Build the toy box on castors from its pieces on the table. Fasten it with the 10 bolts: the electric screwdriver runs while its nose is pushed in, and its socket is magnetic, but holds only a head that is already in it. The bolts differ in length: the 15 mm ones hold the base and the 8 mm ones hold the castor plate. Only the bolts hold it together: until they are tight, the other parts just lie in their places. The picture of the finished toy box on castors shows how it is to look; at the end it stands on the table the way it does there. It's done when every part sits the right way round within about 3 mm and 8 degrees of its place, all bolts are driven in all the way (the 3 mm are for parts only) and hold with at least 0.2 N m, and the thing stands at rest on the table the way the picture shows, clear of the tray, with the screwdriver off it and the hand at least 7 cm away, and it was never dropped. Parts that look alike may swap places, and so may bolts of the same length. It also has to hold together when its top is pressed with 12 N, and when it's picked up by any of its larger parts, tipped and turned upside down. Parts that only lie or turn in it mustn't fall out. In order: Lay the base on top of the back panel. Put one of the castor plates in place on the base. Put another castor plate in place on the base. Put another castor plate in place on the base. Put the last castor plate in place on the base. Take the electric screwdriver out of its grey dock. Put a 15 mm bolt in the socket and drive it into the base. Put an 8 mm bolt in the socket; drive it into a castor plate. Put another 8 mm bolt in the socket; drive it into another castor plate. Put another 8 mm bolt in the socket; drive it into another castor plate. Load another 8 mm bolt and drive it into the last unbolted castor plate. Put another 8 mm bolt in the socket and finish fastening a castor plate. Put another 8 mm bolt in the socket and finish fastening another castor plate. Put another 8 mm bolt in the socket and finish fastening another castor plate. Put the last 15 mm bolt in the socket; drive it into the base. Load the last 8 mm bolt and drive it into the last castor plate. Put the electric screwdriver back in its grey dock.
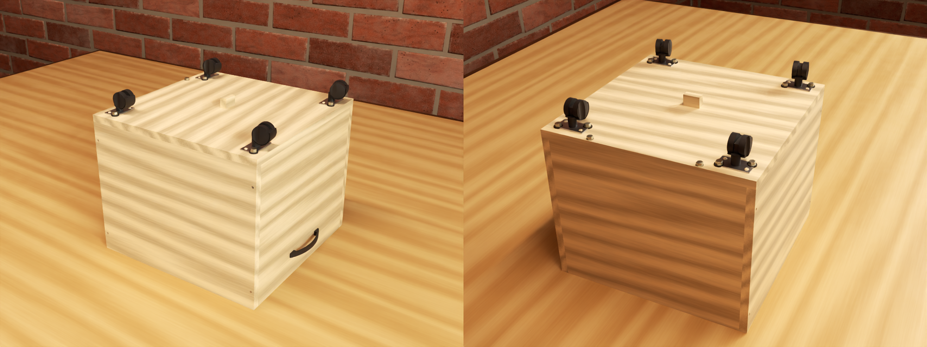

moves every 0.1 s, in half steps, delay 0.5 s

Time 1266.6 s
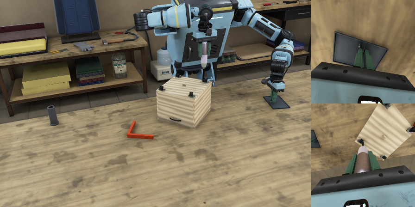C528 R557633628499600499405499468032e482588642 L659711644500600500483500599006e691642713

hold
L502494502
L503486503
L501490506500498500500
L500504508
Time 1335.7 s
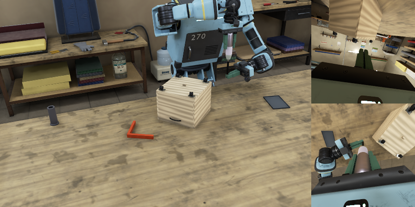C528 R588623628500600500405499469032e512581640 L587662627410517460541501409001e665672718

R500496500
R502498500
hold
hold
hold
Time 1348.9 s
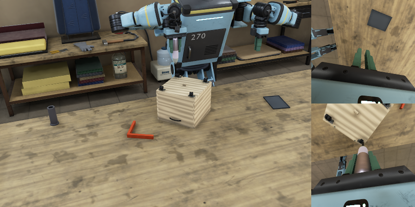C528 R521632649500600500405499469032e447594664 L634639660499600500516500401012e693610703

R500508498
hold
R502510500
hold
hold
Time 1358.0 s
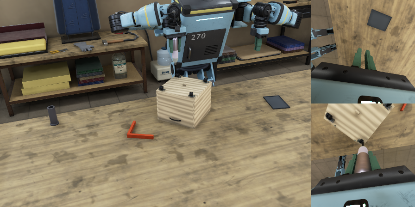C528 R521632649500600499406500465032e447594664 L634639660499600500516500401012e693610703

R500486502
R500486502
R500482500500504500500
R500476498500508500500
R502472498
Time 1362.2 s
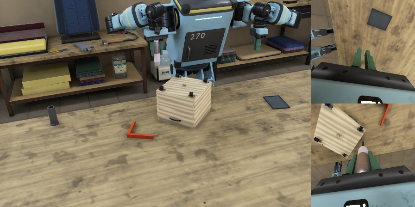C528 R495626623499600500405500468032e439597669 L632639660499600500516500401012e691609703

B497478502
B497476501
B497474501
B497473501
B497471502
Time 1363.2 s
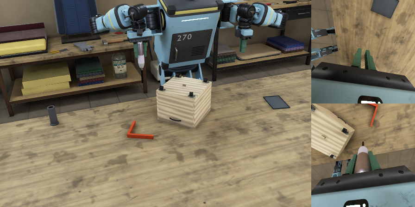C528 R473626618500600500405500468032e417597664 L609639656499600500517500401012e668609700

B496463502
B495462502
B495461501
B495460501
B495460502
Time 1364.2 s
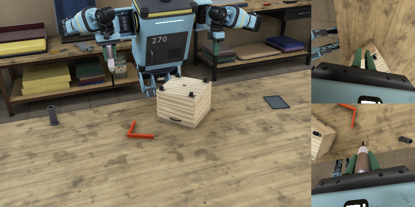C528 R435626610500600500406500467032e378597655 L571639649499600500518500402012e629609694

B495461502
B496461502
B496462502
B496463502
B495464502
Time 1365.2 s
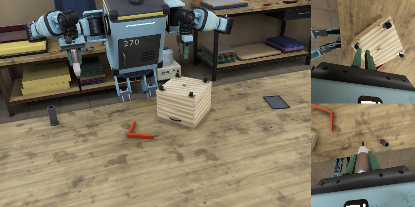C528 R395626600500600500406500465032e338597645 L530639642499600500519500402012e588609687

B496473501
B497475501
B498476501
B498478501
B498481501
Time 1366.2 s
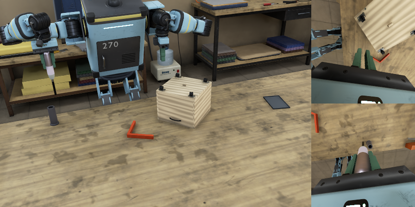C528 R367627593500600500407500464032e309597637 L501639636499600500520500402012e559609682

B500494500
hold
hold
hold
hold
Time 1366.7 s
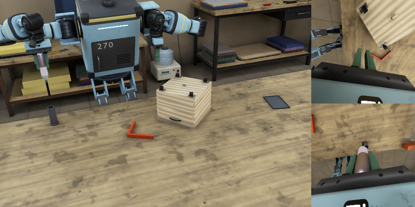C528 R361626592500600500407500464032e303597636 L495639635499600500520500402012e553609681

hold
hold
hold
hold
hold
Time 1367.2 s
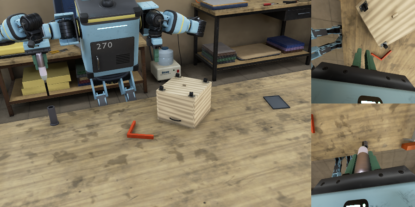C528 R361626592500600500407500464032e303597636 L495639635499600500520500402012e552609681

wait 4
R499506504
R496520511500502500500
R491538516
R486552521500504500500
R486556521
R488550519500504500500
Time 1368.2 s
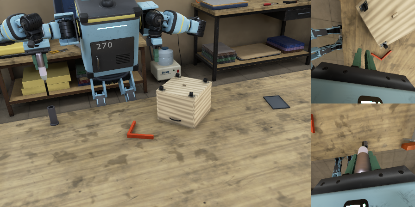C528 R360627592500600500407500464032e302597636 L495639635499600500520500402012e552609681

R493538514
R499524506
R502512502
R502506502
R502502502
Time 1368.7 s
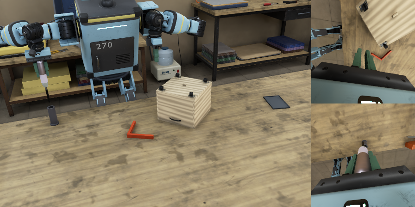C528 R357640597500600500406500467032e297601642 L495639635499600500520500402012e552609681

hold
R500498502
hold
R500498500
hold
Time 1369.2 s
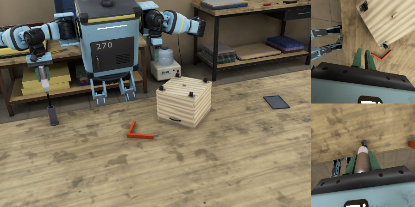C528 R357645598499600500405500467032e296602643 L495639635499600500520500402012e552609681

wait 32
R500498502
R496500511
R489504525
R484512538
R481522545
R486540532
R495558515
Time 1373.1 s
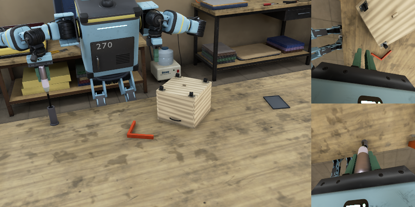C528 R357645599499600500405500467032e296603644 L495639635499600500520500402012e552609681

R501566504
R502566498
R500556498
R500544500
R500528500
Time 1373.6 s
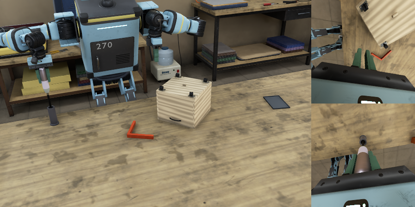C528 R354654607499600500405500467032e291605652 L495639635499600500520500402012e552609681

R502518500
R502510500
R500506500
hold
hold
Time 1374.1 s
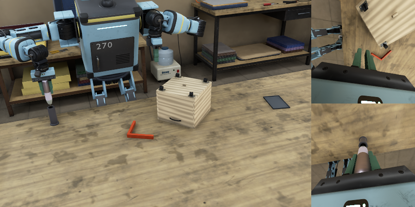C528 R354668607500600500405500467032e292607652 L495639635499600500520500402012e552609681

hold
hold
R502498500
hold
hold
hold
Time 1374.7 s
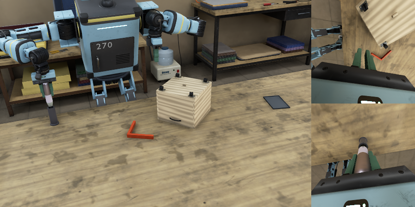C528 R354670607500600500405500467032e292607651 L495639635499600500520500402012e552609681

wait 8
R498500502
R498504502
R498506502
R500506502
R500504502
R500502500
R500502500
R502502498
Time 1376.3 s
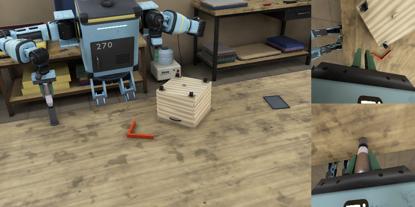C528 R354671607500600500405500467032e292607651 L495639635499600500520500402012e552609681

hold
R502498498
hold
R500502500
R498502502
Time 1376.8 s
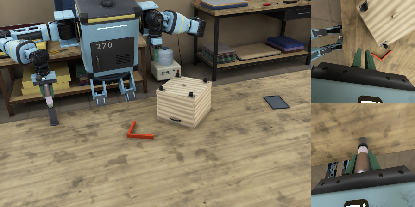C528 R354673607500600500405500467032e292607651 L495639635499600500520500402012e552609681

hold
hold
hold
hold
hold
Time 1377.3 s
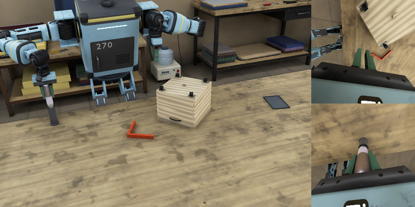C528 R354673607500600500405500467032e292607651 L495639635499600500520500402012e552609681

hold
R500502502
R500504502
R500504502
R500502502
R500502502
R500504502502500498524
hold
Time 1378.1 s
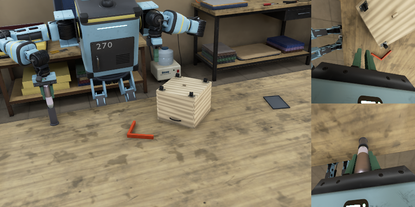C528 R354674607499600500405499467032e292607651 L495639635499600500520500402012e552609681

R500502500500500500500
R500500500
R500496500
R500484500
R500470500
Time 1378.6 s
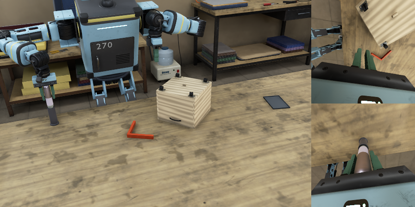C528 R354675607500600500405500467053e292607652 L495639635499600500520500402012e552609681

R500450500
R500436502
R500422502
R498416502
R500422502
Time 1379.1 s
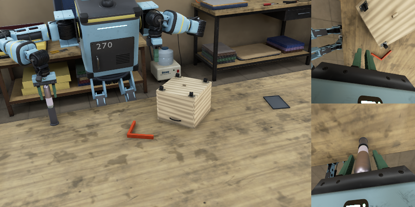C528 R354671607500600500405500467056e291607652 L495639635499600500520500402012e552609681

R500436500
R502452498
R502466498
R500482498
hold
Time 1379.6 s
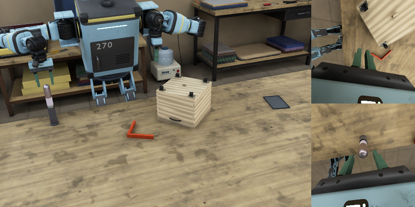C528 R354651608500600499405500467056e291605653 L495639635499600500520500402012e552609681

R500500500
hold
hold
hold
hold
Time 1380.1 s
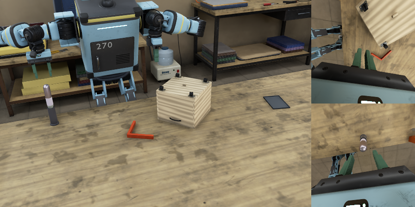C528 R354643607500600500405500467056e292604651 L495639635499600500520500402012e552609681

hold
hold
hold
hold
hold
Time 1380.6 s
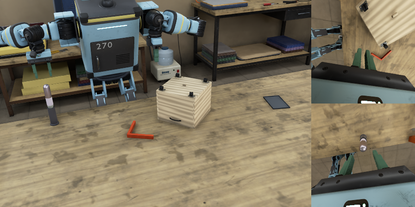C528 R354643607500600500405500467056e292604651 L495639635499600500520500402012e552609681

hold
hold
hold
hold
hold
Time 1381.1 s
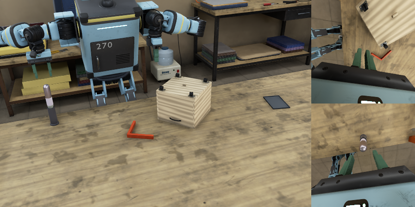C528 R354643607500600500405500467056e292604651 L495639635499600500520500402012e552609681

done
